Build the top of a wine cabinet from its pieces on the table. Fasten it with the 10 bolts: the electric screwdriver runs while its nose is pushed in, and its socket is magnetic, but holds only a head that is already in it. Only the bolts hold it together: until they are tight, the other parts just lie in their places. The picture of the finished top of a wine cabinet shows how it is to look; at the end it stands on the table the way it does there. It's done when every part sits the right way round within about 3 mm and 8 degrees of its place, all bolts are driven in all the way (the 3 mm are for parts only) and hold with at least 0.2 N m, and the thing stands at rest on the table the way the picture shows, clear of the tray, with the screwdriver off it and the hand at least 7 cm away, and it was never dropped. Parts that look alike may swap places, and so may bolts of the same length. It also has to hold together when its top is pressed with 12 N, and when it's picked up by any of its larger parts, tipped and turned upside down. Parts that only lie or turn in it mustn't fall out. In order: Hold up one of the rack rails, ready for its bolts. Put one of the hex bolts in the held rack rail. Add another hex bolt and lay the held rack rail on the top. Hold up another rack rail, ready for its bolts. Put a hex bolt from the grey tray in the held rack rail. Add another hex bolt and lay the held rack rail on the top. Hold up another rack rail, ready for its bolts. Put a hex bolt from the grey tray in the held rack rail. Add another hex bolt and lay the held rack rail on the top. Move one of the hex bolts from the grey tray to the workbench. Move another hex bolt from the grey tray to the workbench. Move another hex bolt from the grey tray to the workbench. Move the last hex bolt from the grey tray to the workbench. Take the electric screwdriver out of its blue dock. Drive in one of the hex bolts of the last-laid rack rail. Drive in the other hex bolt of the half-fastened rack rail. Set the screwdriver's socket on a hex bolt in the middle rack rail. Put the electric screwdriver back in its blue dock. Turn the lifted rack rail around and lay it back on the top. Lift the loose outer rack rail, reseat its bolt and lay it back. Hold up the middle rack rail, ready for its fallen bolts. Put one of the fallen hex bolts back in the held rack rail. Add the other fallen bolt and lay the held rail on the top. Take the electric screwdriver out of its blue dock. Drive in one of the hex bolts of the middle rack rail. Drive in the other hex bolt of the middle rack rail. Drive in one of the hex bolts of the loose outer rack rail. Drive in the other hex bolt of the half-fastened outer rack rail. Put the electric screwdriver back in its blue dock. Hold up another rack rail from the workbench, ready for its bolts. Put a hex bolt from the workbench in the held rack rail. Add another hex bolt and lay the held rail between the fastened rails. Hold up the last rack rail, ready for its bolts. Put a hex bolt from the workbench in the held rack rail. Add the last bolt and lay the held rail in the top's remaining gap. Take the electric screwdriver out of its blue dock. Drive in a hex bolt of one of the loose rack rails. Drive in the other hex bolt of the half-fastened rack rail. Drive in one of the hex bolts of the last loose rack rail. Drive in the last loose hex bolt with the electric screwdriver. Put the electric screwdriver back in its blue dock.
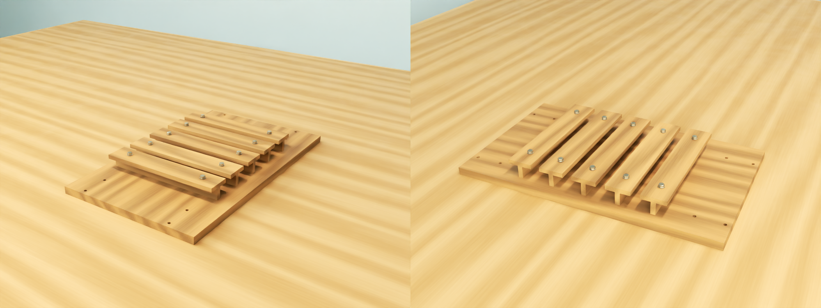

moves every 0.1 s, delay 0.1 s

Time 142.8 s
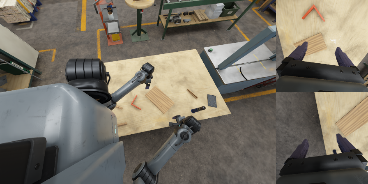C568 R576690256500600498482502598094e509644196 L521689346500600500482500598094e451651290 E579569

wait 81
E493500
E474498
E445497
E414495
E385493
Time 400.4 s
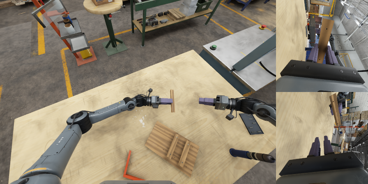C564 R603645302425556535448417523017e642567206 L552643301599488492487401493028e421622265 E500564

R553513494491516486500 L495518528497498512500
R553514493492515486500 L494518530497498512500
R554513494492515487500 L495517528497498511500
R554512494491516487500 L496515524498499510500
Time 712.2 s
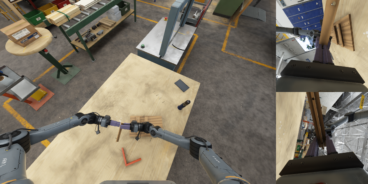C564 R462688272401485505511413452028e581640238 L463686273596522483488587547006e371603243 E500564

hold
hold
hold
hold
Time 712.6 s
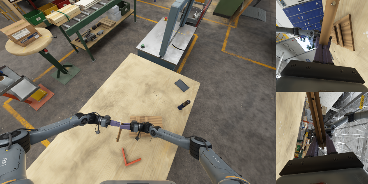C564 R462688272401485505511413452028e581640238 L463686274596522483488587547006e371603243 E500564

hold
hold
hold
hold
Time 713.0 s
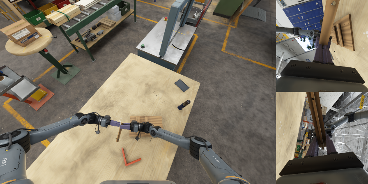C564 R462688272401485505511413452028e581640238 L463686274596522483488587547006e371603243 E500564

hold
hold
hold
hold
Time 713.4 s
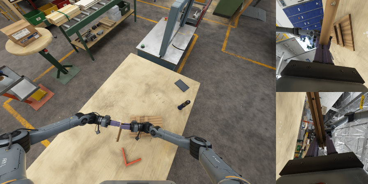C564 R462688272401485505511413452028e581640238 L463686274596522483488587547006e371603243 E500564

L500500500
hold
hold
hold
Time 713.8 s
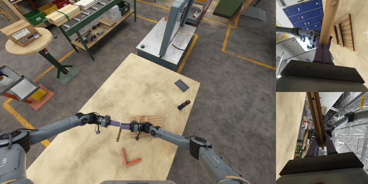C564 R462688272401485505511413452028e581640238 L463686274596522483488587547006e371603243 E500564

hold
hold
hold
hold
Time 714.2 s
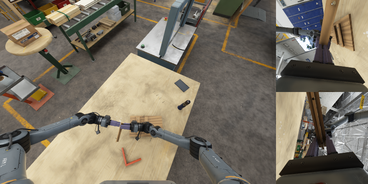C564 R462688272401485505511413452028e581640238 L463686274596522483488587547006e371603243 E500564

hold
hold
hold
hold
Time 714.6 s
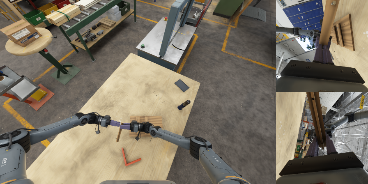C564 R462688272401485505511413452028e581640238 L463686274596522483488587547006e371603243 E500564

hold
hold
hold
hold
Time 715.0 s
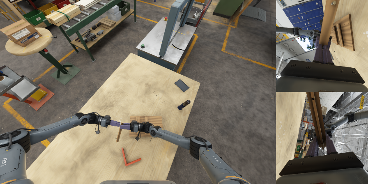C564 R462688272401485505511413452028e581640238 L463686274596522483488587547006e371603243 E500564

hold
hold
hold
hold
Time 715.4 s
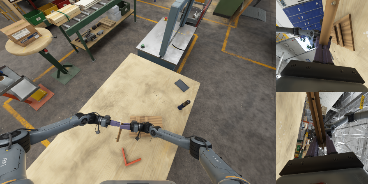C564 R462688272401485505511413452028e581640238 L463686274596522483488587547006e371603243 E500564

hold
R500500500
hold
hold
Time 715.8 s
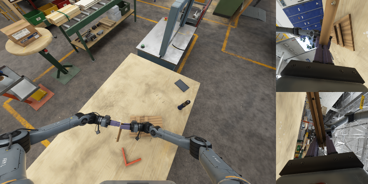C564 R462688272401485505511413452028e581640238 L463686274596522483488587547006e371603243 E500564

hold
hold
hold
hold
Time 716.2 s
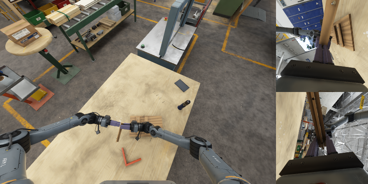C564 R462688272401485505511413452028e581640238 L463686274596522483488587547006e371603243 E500564

L500500500
hold
hold
hold
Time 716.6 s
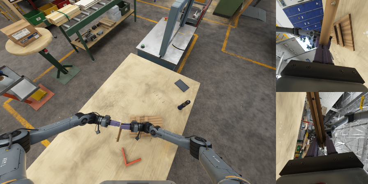C564 R462688272401485505511413452028e581640238 L463686274596522483488587547006e371603243 E500564

hold
hold
hold
hold
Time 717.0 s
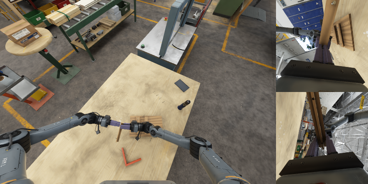C564 R462688272401485505511413452028e581640238 L463686274596522483488587547006e371603243 E500564

hold
hold
hold
hold
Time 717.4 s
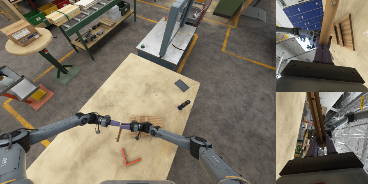C564 R462688272401485505511413452028e581640238 L463686274596522483488587547006e371603243 E500564

L499500500
hold
L498501500
hold
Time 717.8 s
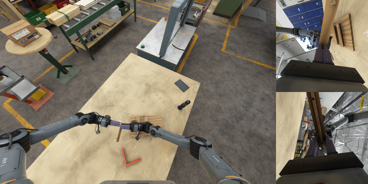C564 R461688272401485505511413452028e581640238 L463686274596522483489587547006e371603243 E500564

L498500500
L497500500
L497501500
L497501500
